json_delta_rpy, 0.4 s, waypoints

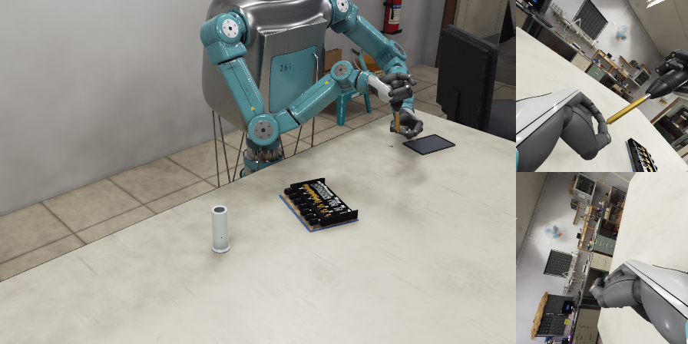R 576 38 316, 73 62 27, 68 -61 -41, 0, tips 36 63 103, 20 34 72, 6 34 71. L 503 81 128, 7 -99 -15, -100 -8 5, 0, tips 17 -41 105, 19 -53 107, 6 -45 63. Base. Camera 1350 -1232 823, -65 58 -48, 67 75 0

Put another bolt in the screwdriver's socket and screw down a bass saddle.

{"right": {"rotation": {"roll": 0.3, "pitch": 0.4, "yaw": 0.0}, "thumb": {"thumb_x": -1.8, "thumb_y": 2.6, "thumb_z": -1.3}, "index": {"index_x": 2.1, "index_y": 10.0, "index_z": -16.0}, "middle": {"middle_x": 0.4, "middle_y": 11.0, "middle_z": -14.0}}, "left": {"position": {"x": -1.7, "y": 1.6, "z": 1.3}, "rotation": {"roll": 7.0, "pitch": 4.8, "yaw": 2.1}, "thumb": {"thumb_x": 1.4, "thumb_y": -7.2, "thumb_z": -4.4}, "index": {"index_x": 1.3, "index_y": 6.3, "index_z": -3.9}, "middle": {"middle_x": 0.0, "middle_y": 0.0, "middle_z": -0.1}}}
